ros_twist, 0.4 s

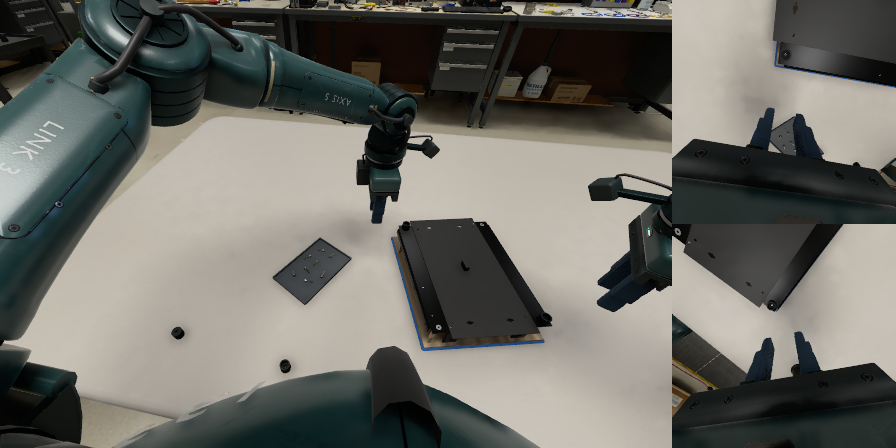R 381 -330 913, -1 0 -100, 91 -42 0, 30. L 535 6 874, 1 1 -100, -99 -17 -1, 28. Base. Head 10 45. Camera 109 14 1255, 70 12 -71, 17 -98 0

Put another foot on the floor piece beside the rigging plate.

right_twist: {linear: {x: 0.000, y: 0.000, z: 0.000}, angular: {x: 0.00, y: 0.00, z: 0.00}}
right_gripper: {position: 0.030}
left_twist: {linear: {x: -0.026, y: 0.010, z: 0.028}, angular: {x: 0.00, y: 0.00, z: 0.00}}
left_gripper: {position: 0.030}
cmd_vel: {linear: {x: 0.000, y: 0.000}, angular: {z: 0.000}}
head: {pan: 0.00, tilt: 0.00}
